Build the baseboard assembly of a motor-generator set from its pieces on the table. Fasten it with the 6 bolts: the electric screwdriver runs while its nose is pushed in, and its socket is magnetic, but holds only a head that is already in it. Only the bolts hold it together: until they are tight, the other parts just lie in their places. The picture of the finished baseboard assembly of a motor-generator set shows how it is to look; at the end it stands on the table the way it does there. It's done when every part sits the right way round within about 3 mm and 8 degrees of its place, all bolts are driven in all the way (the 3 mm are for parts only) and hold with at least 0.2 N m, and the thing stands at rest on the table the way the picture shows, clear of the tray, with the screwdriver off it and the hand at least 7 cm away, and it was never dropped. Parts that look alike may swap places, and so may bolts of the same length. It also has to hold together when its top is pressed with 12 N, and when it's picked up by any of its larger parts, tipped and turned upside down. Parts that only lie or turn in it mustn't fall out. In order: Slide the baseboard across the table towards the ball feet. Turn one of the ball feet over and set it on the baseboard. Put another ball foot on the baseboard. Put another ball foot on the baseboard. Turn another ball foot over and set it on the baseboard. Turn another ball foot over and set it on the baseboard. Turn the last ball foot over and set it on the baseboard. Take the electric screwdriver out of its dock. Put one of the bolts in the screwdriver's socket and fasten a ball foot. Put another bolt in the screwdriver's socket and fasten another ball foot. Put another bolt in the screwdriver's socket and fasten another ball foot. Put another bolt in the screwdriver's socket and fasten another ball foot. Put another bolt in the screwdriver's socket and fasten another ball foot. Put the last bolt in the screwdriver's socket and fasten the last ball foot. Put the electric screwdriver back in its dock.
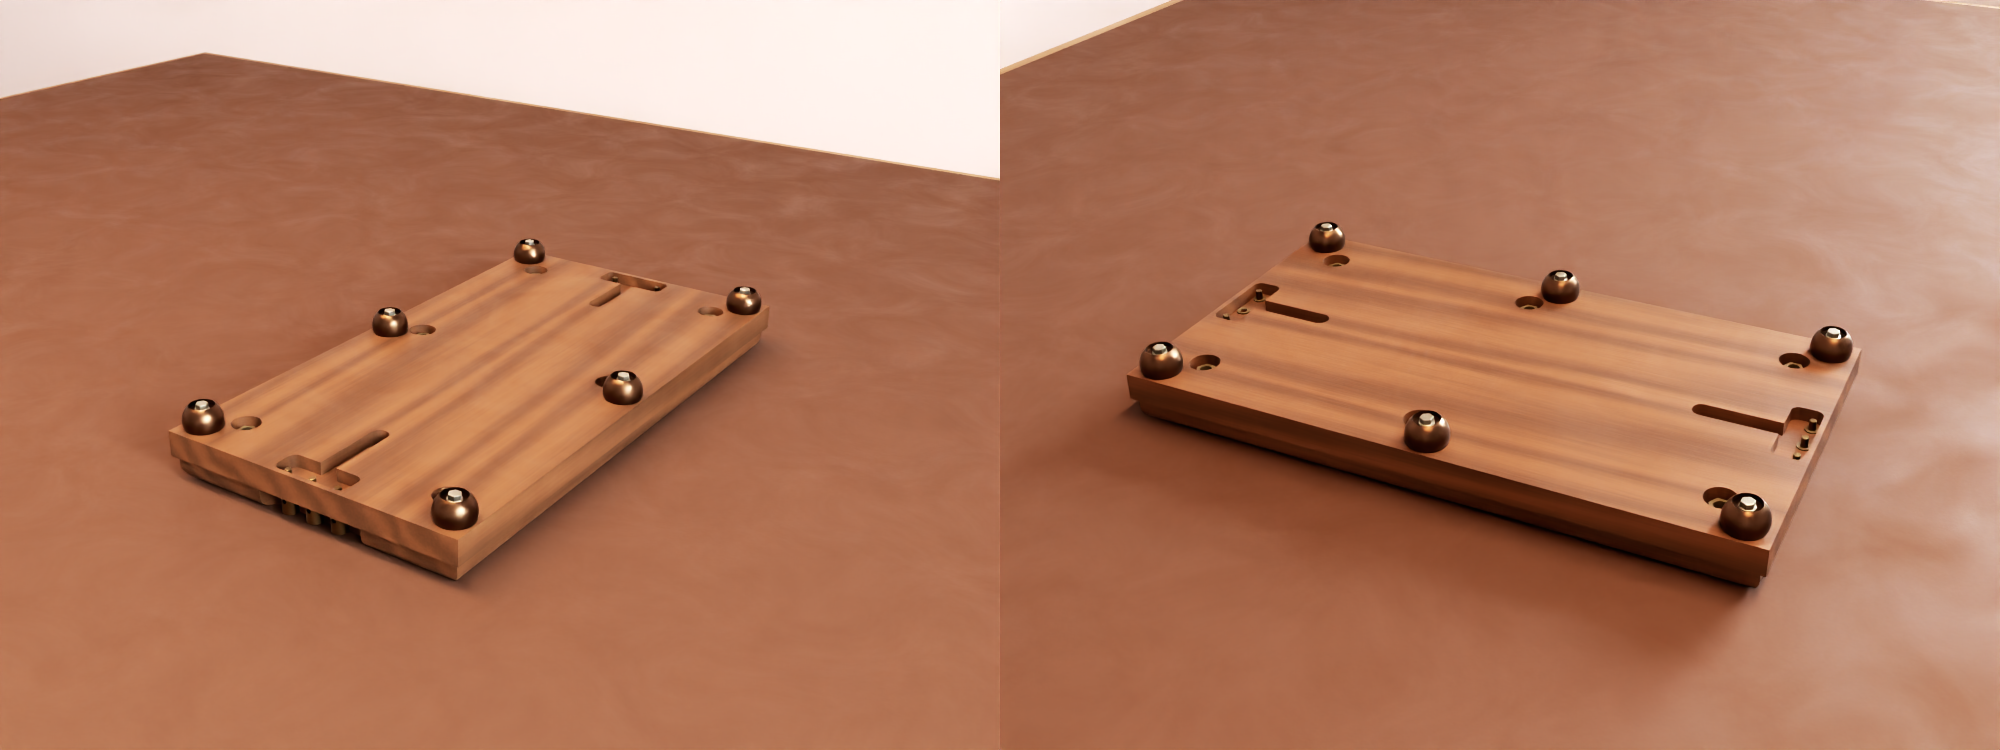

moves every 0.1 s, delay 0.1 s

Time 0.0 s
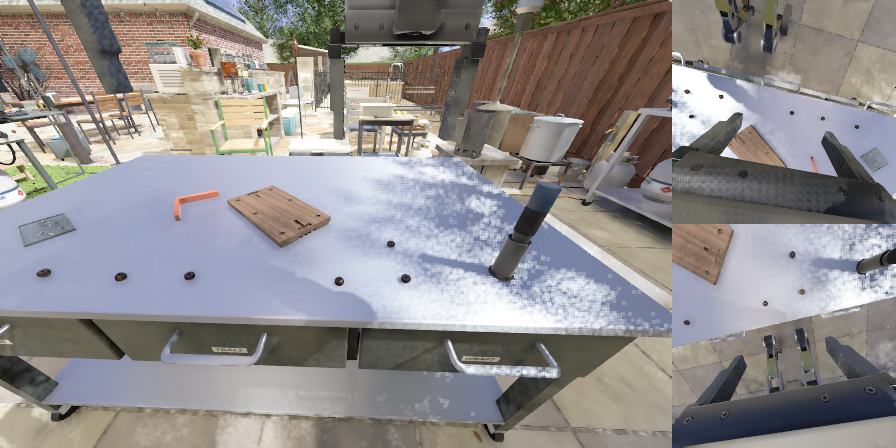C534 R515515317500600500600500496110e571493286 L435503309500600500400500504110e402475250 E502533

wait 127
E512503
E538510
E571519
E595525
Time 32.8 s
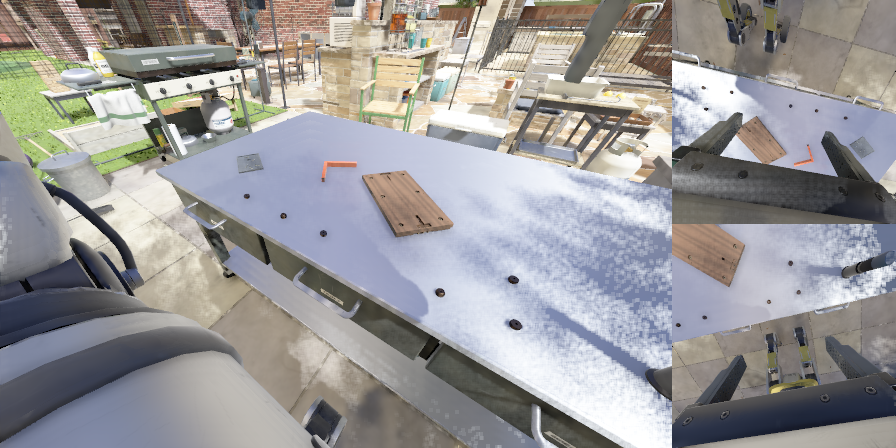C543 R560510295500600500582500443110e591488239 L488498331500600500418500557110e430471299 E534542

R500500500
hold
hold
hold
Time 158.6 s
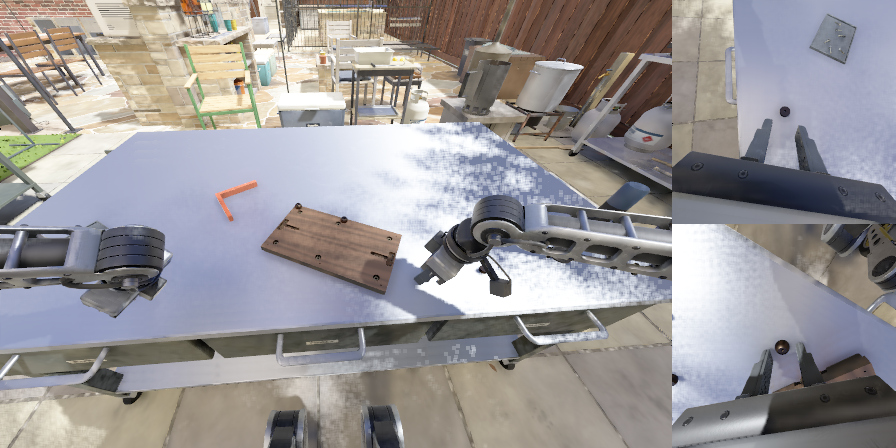C546 R548611319482597519427500432033e617543270 L400599304438577517527500596033e376526263 E498545

R500503500
R500503500
R500500500
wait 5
R500500500500500500496
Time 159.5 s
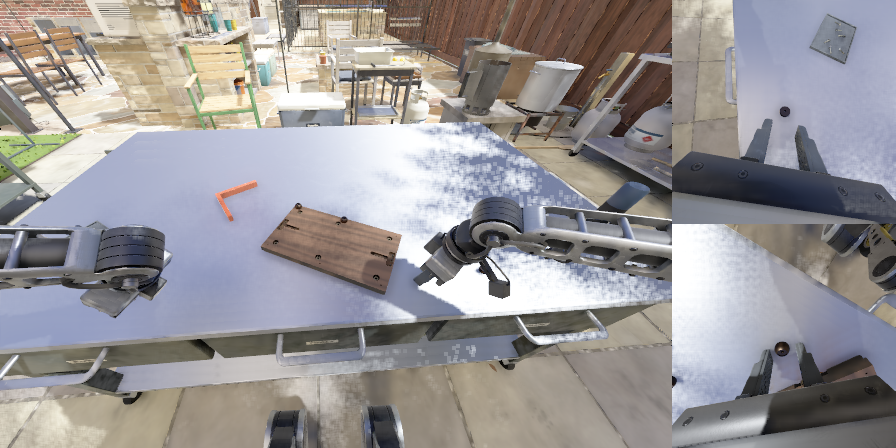C545 R548612319482597519427500432033e617543270 L400599304438577517527500596033e376526263 E498545

hold
R500500501500500500496
hold
R500500500500500500496
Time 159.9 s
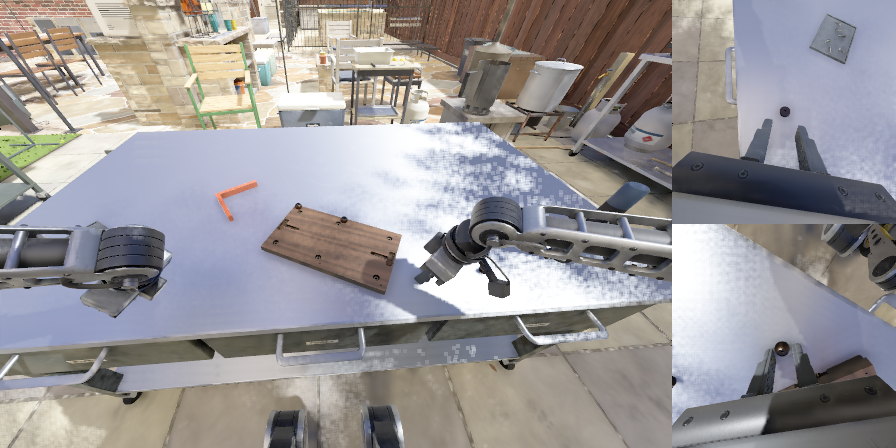C545 R548612319482597519427500432025e617543270 L400599304438577517527500596033e376526263 E498545

hold
R500500500500500500496
hold
R500500500500500500496
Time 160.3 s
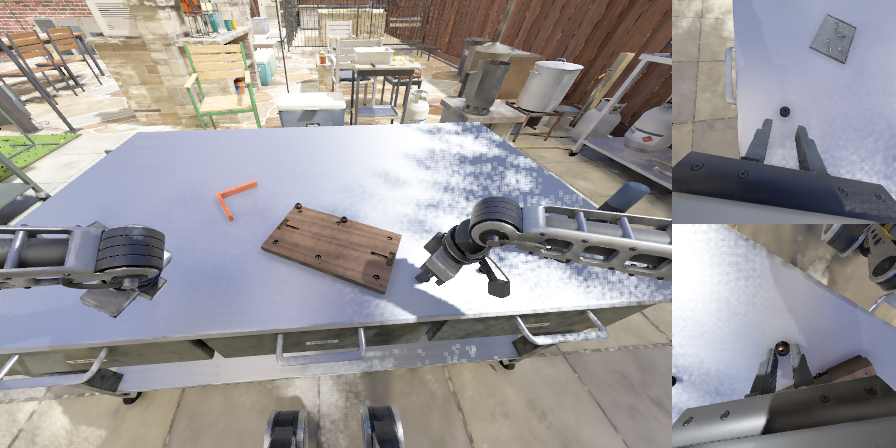C546 R548612319482597519427500432019e617543270 L400599304438577517527500596033e376526263 E498545

hold
R500500500500500500496
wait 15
R500496500
R500491499
R500483500
R498476502
R495473509499502500500
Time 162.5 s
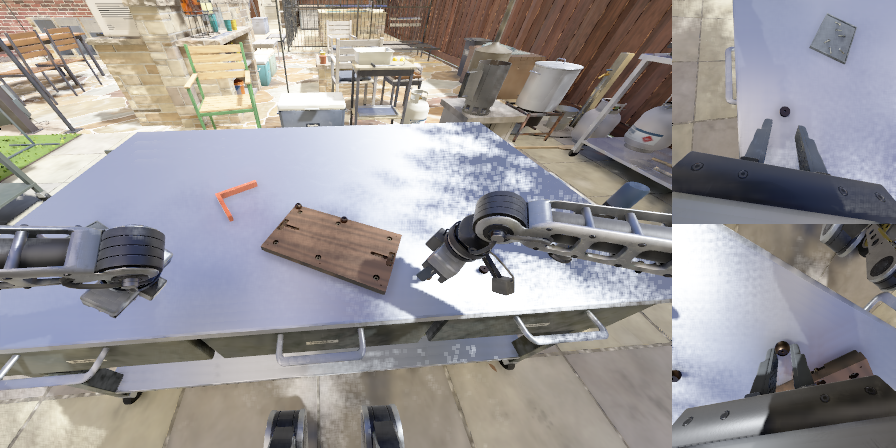C546 R548608319482597519427500432019e618542270 L400599304438577517527500596033e376526263 E498545

R492475518499505500500
R487482528500508500500
R484489535500510500500
R482495539500511500500
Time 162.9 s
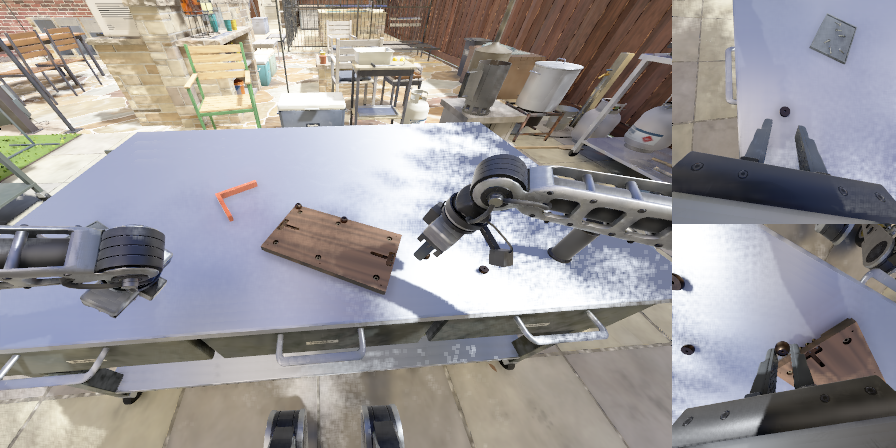C545 R545597326484597520422500437019e614540276 L400599304438577517527500596033e376526263 E498545

R483501538501511500500
R486509530501508500500e478503521
R490515521501506500500
R494515512
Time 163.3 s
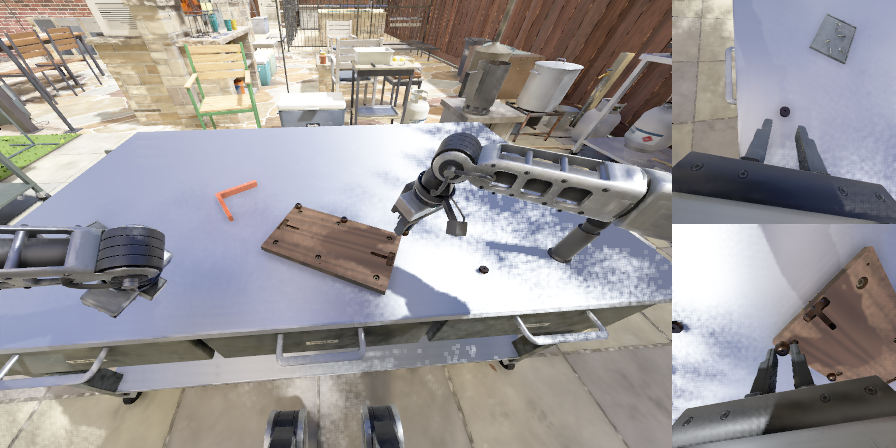C546 R537599343487597522413499450019e602542289 L400599303438577517527500596033e376526263 E498545

R498511504
R500506500
hold
hold
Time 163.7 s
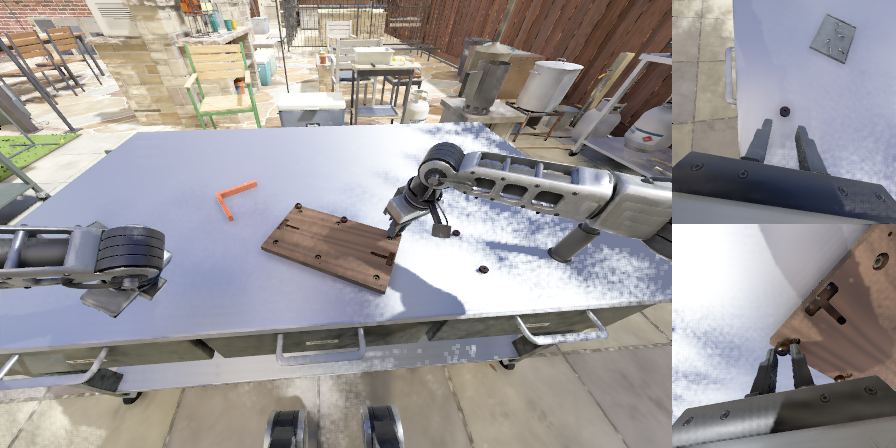C545 R536603345487597523412500452019e601543290 L400599304438577517527500596033e376526263 E498545

R500500500
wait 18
R500501500
R501502501
R501504501
R500505500
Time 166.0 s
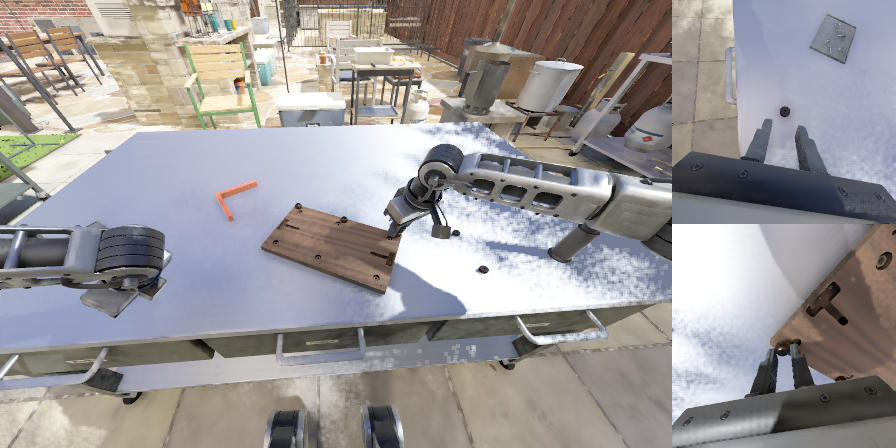C546 R536603345487597523412500452019e601543290 L400599304438577517527500596033e376526263 E498545

R500505500
R500505500
R500504500
R500500500
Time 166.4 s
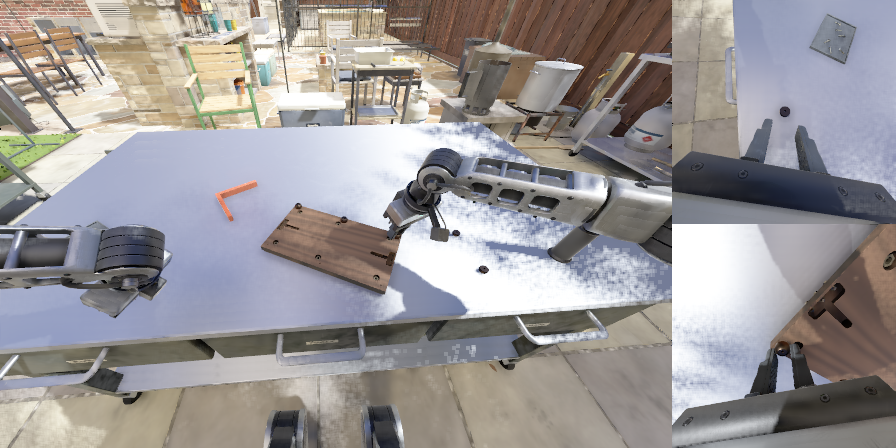C546 R536605345487597523412500452019e600544290 L400599304438577517527500596033e376526263 E498545

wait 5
R500500500500500500515
R500500500500500500514
hold
hold
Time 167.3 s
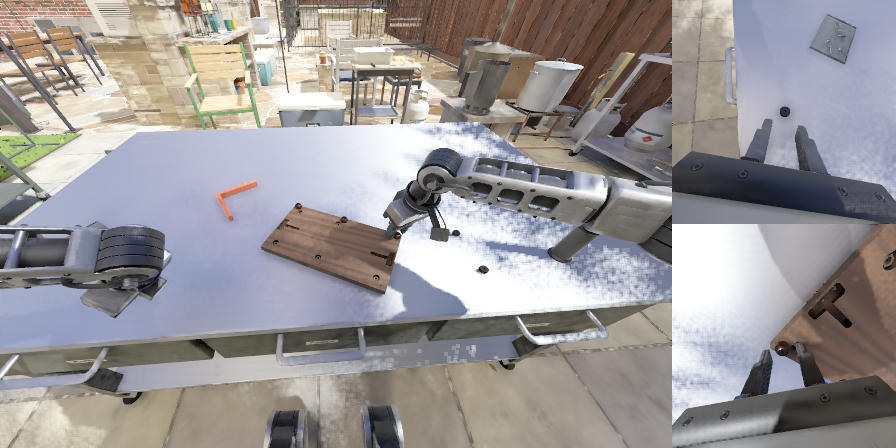C546 R536605345487597523412500452033e600544290 L400599304438577517527500596033e376526263 E498545

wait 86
L499501500
L496502501
L493504502e496507493
L490506503
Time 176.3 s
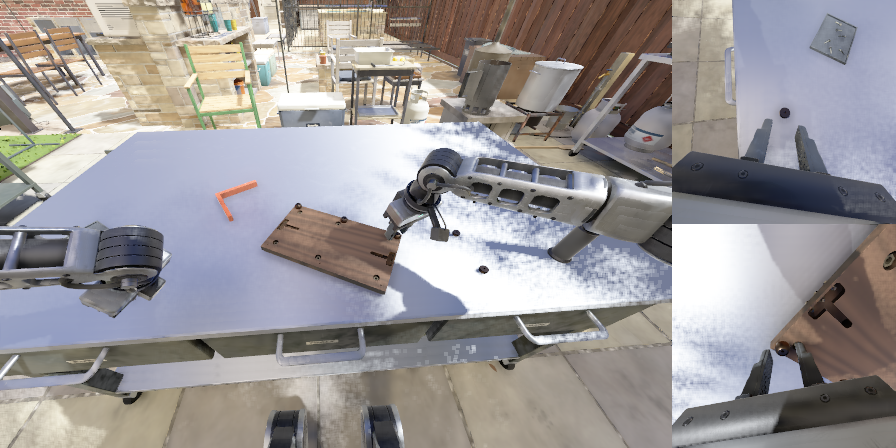C545 R536605345487597523412500452033e600544290 L398600304438577517527500596033e375527262 E498545

L489507503
L489507504
L489507505
L489507504
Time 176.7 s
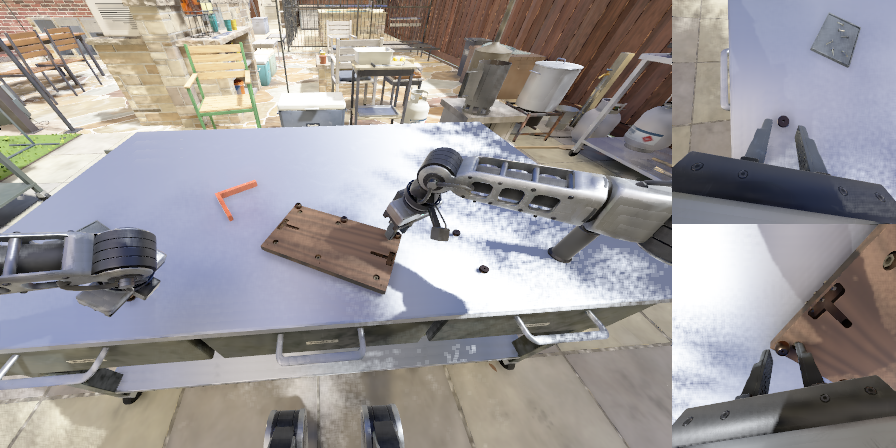C546 R536605345487597523412500452033e600544290 L393603306438577517527500596033e374529259 E498545

L489508503e497507493
L489510503
L493511502
L497510502
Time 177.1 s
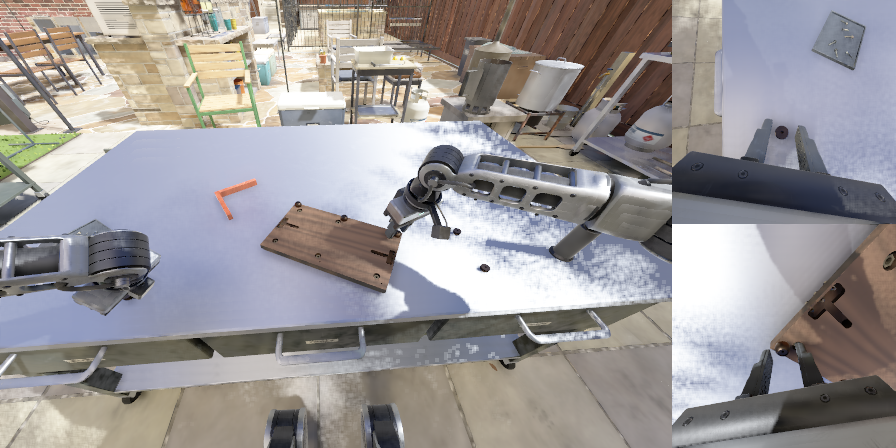C546 R536604345487597523412500452033e601543290 L389606307438577517527500596033e373530258 E498545

L500508502
hold
hold
L500500500500500500496
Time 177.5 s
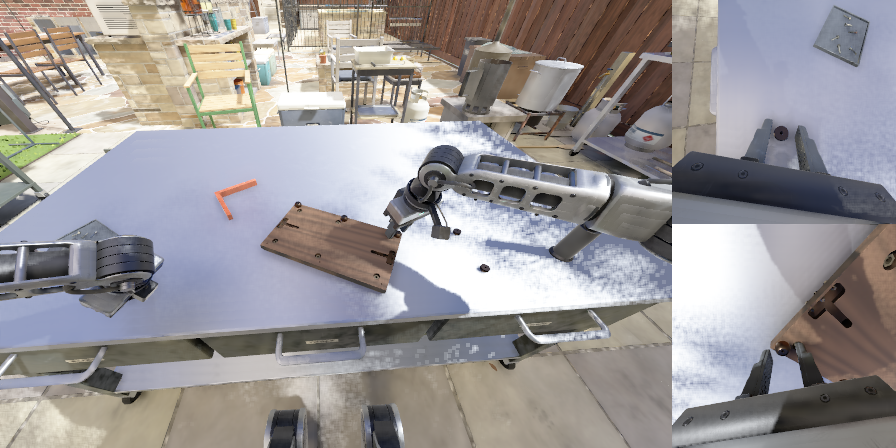C545 R536604345487597523412500452033e601544290 L389608307438577517527500596033e374531259 E498545

hold
L500500500500500500496
hold
L500500500500500500496
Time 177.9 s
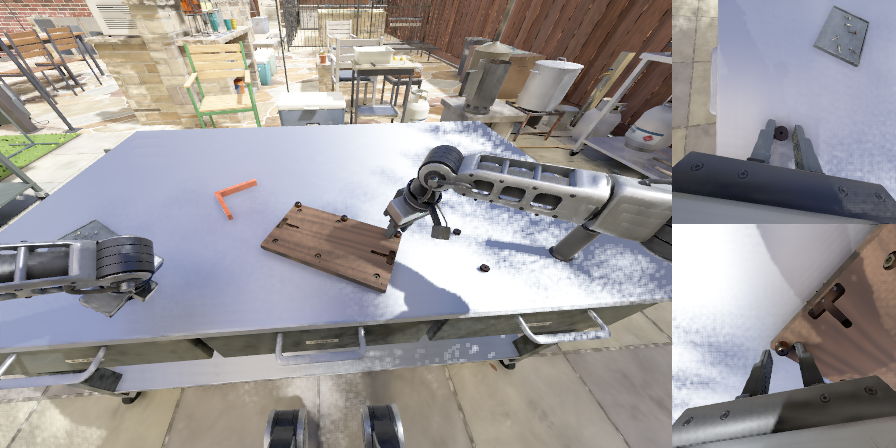C546 R536604345487597523412500452033e601544290 L389608307438577517527500596025e374531259 E498545

hold
L500500500500500500496
hold
L500500500500500500496
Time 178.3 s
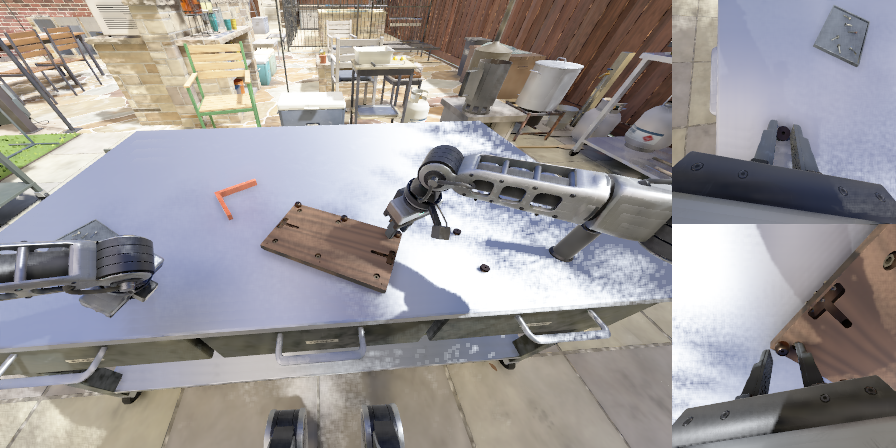C546 R536604345487597523412500452033e601544290 L389609307438577517527500596019e374531259 E498545

hold
L500500500500500500496
hold
hold
L500500500500500500505
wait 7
L500499500
L500495500
L500489500
L501479500500500499500e495500488
L505472501500500496500
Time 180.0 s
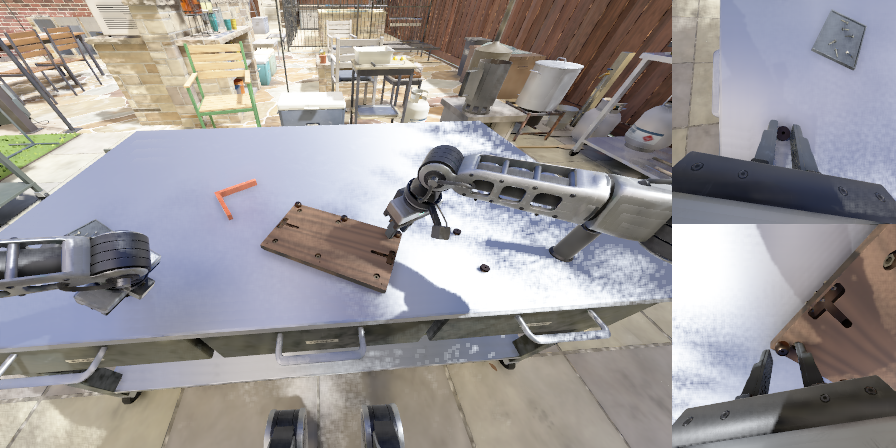C545 R536604345487597523412500452033e601543290 L389605307438577517527500596019e373530258 E498545

L518474505500500488500
L533480511499500480500
L542484514499501475500
L546484516499501472500
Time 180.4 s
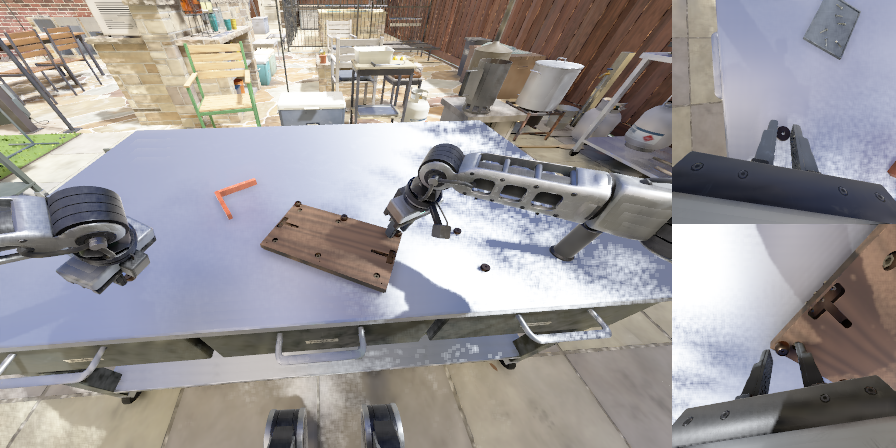C546 R536603345487597523412500452033e601543290 L402593311462591517527493596019e372527253 E498545

R500495500 L548484516498500470500
R499489500500501501500 L549483516497500470500
R492478499501504505500 L548484516497500470500e504494509
R484470498501507511500 L548486515496500470500
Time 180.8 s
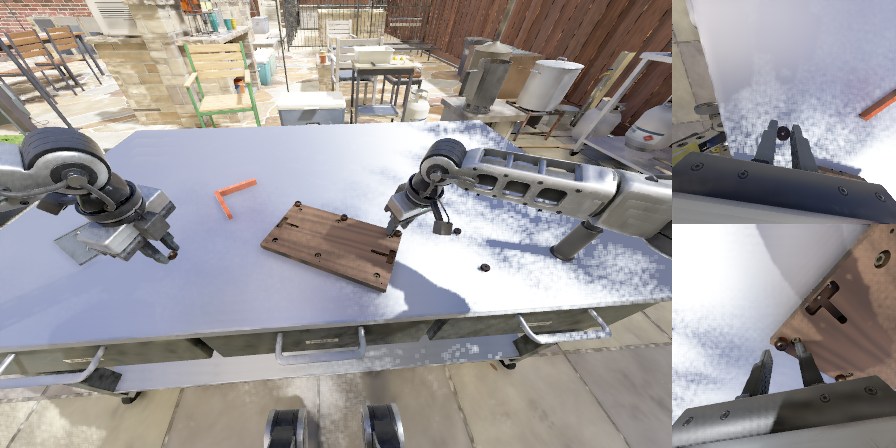C546 R535598345485596524411497454033e601542290 L423586318505599513522487597019e373525257 E498545

R475464495501510518500 L549487515496500469500
R469461494501513524500 L550487515496500469500
R464461493500514527500 L550486515496500469500
R461463493498514529500e505501495 L550486515495500469500
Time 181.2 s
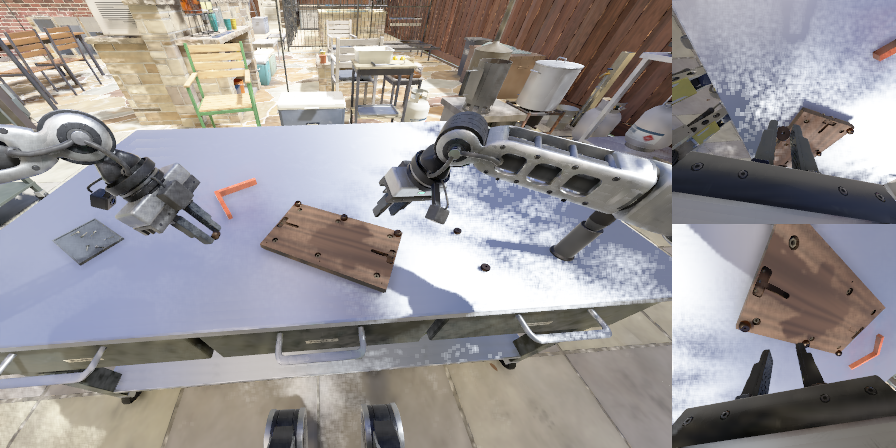C545 R524583343463588529409472468033e604541288 L442580324544590507517484597019e375526261 E498545

R460466492496513530500 L550487515495500469500
R461468492496512530500 L550488514495501469500
R462471491495510530500 L549488515494501469500
R463474492493508529500 L547488516493501469500
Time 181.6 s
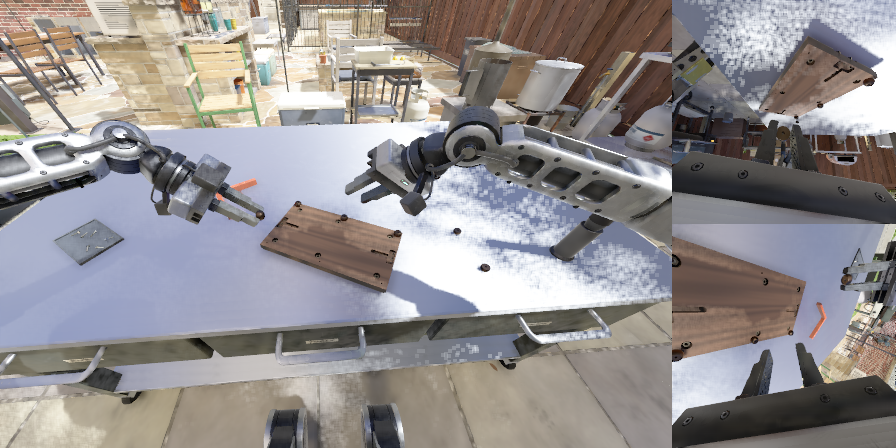C545 R504567339431562536430429489033e605545286 L467573331583556499511487599019e381535272 E498545

R465484494494506522500 L543489515494502472500
R467495497496504514500 L538491513495502475500
R476502499498502507500 L527494509496501482500
R486505501 L516497506497500489500
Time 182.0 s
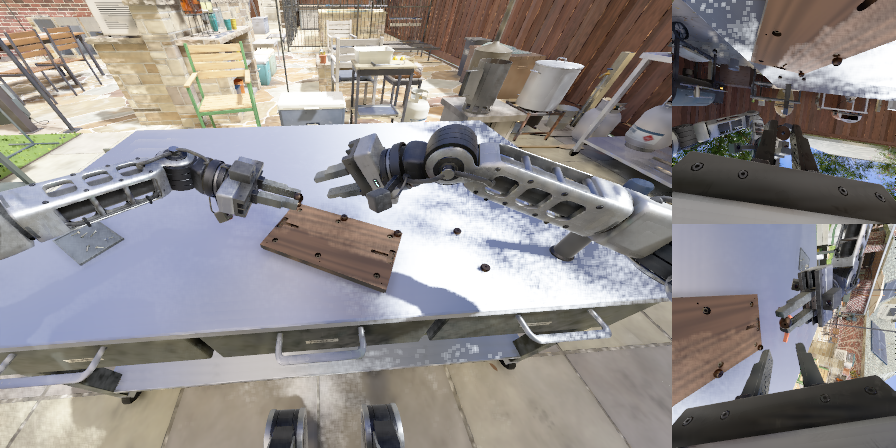C546 R490563338420547537449414499033e599551288 L483569336597522493510491599019e391547280 E498545

R494503501 L507498503498500495500
hold
L500500500500500500500
R500500500
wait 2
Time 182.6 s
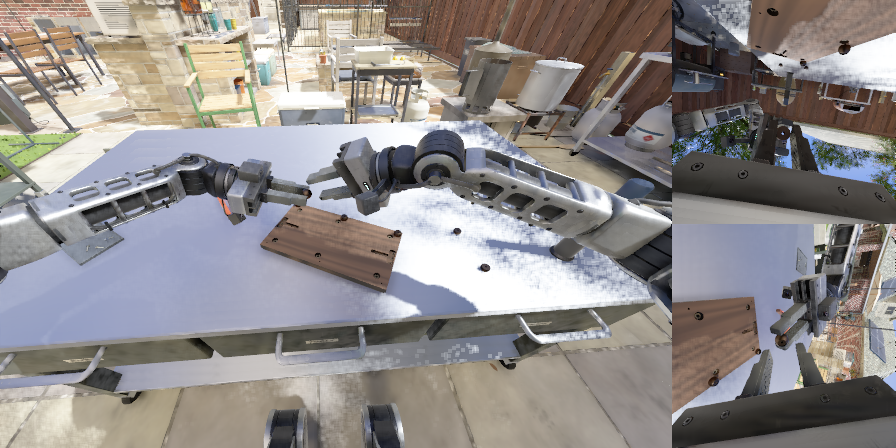C546 R489564338420547537449414499033e598552289 L485568337598517492509493599019e392549281 E498545

hold
hold
hold
R500500500500500501500
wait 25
R499501500
R497503500
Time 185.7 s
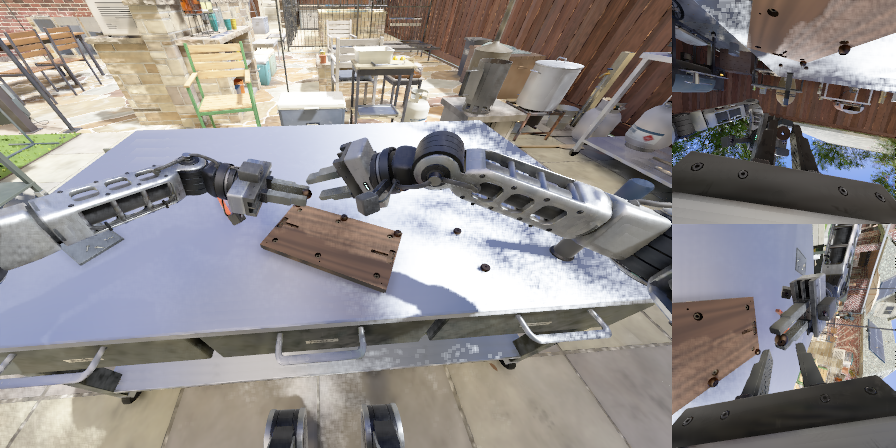C546 R489564338420546537450414499033e598552289 L485568337598517492509493599019e392549281 E498545

R494504500
R492505500
R492505501
R494504501
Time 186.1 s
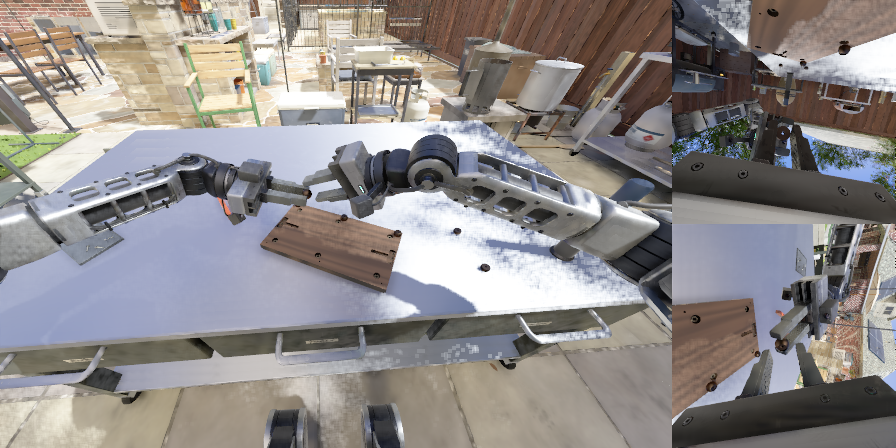C545 R486566338420546537450414499033e595554291 L485568337598517492509493599019e392549281 E498545

R495503501
hold
hold
R500500500500500500496
